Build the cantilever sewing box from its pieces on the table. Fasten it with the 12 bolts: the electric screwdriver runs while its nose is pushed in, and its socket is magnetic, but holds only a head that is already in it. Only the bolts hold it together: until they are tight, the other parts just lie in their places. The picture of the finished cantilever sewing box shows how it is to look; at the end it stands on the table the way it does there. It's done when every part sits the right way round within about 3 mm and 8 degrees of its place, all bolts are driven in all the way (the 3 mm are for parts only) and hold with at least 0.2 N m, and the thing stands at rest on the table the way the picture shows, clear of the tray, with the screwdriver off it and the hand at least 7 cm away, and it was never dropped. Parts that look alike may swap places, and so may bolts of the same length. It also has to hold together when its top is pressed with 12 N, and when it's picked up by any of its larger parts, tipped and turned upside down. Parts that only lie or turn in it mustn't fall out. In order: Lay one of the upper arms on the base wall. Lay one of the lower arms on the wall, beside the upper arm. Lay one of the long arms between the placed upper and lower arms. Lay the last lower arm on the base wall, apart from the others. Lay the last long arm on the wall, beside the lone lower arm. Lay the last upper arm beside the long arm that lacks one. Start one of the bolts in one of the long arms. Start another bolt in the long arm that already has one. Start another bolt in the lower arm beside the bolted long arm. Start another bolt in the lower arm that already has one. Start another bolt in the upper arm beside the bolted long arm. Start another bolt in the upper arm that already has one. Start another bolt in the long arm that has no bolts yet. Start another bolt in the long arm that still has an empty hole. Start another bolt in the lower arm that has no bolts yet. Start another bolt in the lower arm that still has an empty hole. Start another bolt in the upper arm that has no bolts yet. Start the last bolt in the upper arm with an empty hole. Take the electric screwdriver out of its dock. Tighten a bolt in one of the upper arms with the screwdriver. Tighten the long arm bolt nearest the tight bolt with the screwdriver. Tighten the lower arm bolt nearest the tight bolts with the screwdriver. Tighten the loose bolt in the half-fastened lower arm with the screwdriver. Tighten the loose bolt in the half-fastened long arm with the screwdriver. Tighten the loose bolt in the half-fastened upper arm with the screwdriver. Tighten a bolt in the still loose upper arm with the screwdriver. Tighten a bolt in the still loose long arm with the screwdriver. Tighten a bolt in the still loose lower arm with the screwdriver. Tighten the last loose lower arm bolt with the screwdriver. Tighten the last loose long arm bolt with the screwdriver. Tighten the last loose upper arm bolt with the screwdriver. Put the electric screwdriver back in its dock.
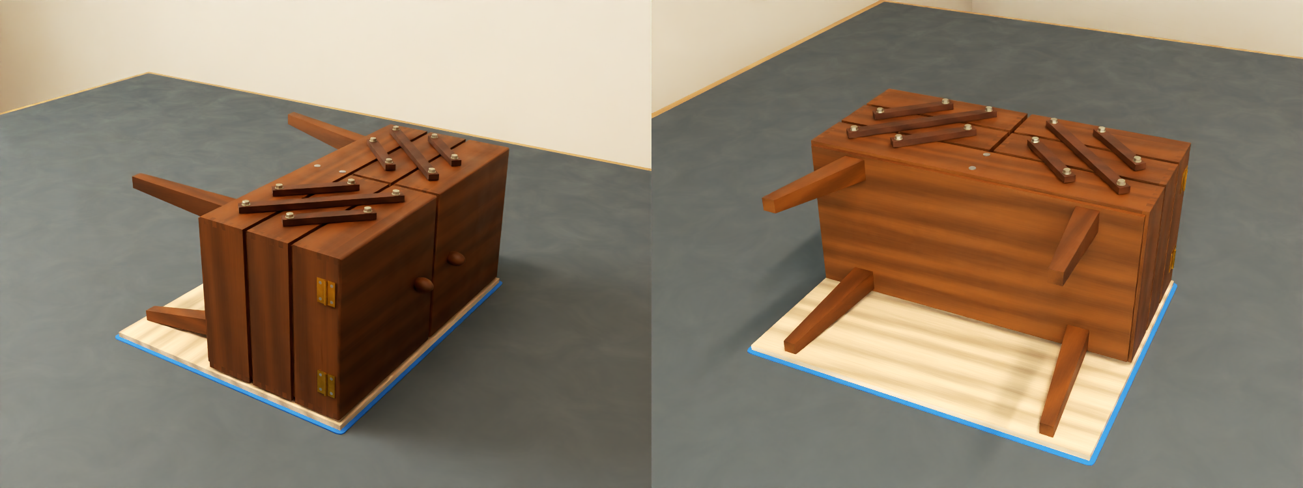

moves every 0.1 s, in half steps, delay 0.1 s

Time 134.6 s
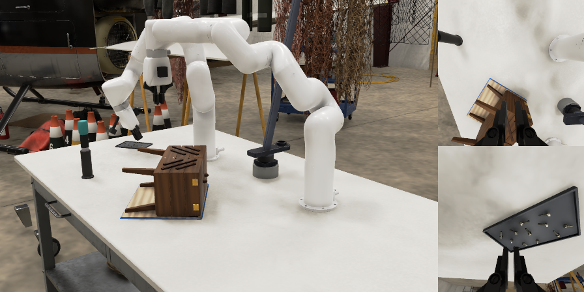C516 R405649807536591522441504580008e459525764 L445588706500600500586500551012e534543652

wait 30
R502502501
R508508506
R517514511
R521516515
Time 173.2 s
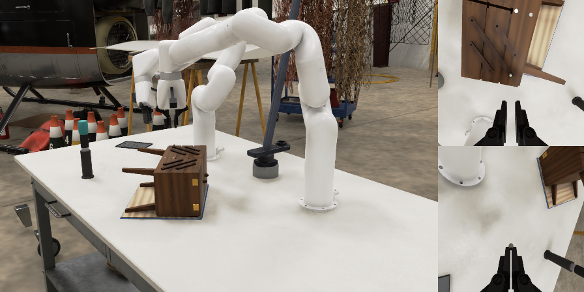C516 R426618757515586451463459417002e517530777 L459604680500600501403500475012e554525633

R521454417482534446500 L491480521500396500500
R519456420483532445500 L490480518500398500500
R519454420484530443500 L492482519500396500500
R520456418486526442500 L491480521500396500500
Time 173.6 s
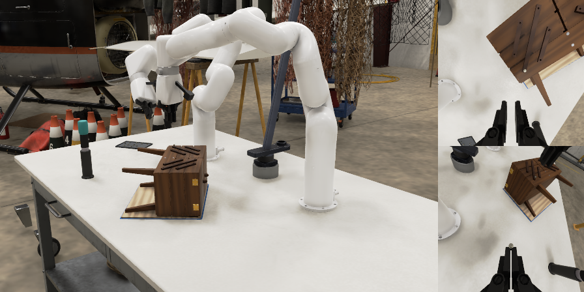C516 R430608740531570436430471434002e511527776 L457600685500600501447500415012e551527635

R524460417487522446500 L489480520500398500500
R531466414488518451500 L488482518500398500500
R537476417491512464500e502502510 L489482520500398500500
R538488422494508479500 L489480522500396500500
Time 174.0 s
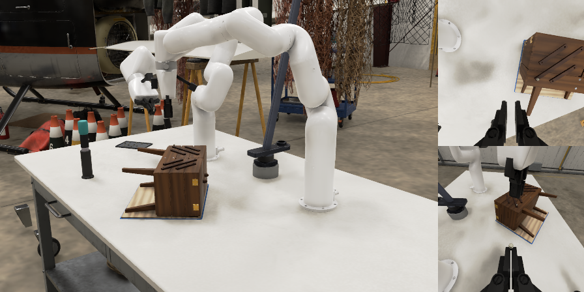C516 R436600723544551426415495447002e505524774 L454596689499600501520501402012e549528637

R533496437498504490500 L491480521500396500500
R529500452 L490480518500396500500
R518502468 L490480518500398500500
R511502480 L489482520500398500500
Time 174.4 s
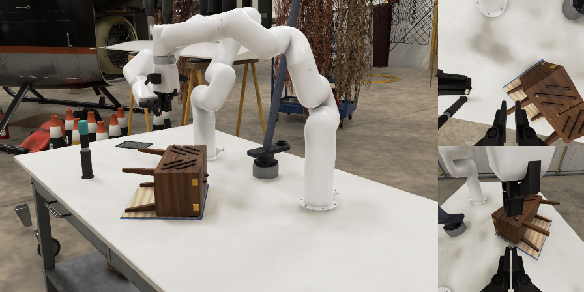C516 R443599711546547425414501448002e509526777 L452591693499600500582501442012e546530641

R505500491 L488480524500396500500
L487484525498396499500
L486486527500404500500
L486490530500412500500
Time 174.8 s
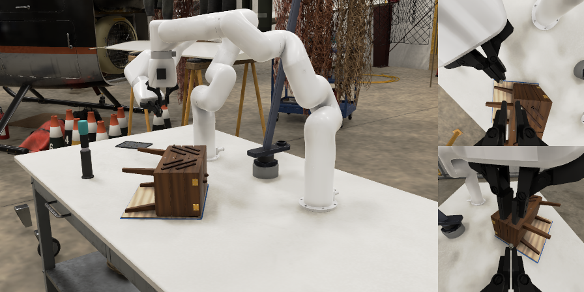C516 R443600709545547424414500449002e510527777 L450588698500600500599500514012e543533645

L482492532500436500500
L479502535500464500500
L482506529
L488504518500496500500
